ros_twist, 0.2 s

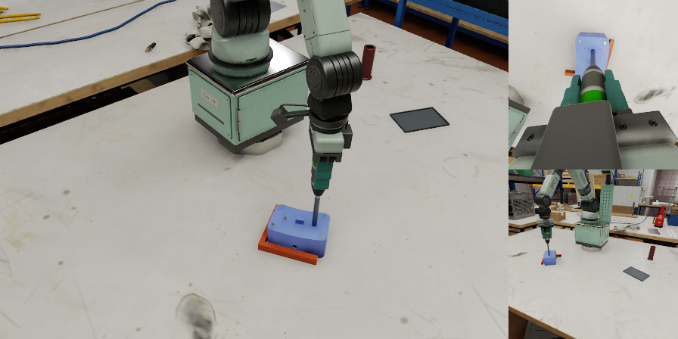R 408 -148 203, -1 -1 -100, 79 -61 0, 34. Camera 875 -688 816, -59 48 -65, 63 78 0

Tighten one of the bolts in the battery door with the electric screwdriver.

twist: {linear: {x: 0.000, y: 0.000, z: -0.009}, angular: {x: 0.00, y: 0.00, z: 0.00}}
gripper: {position: 0.000}
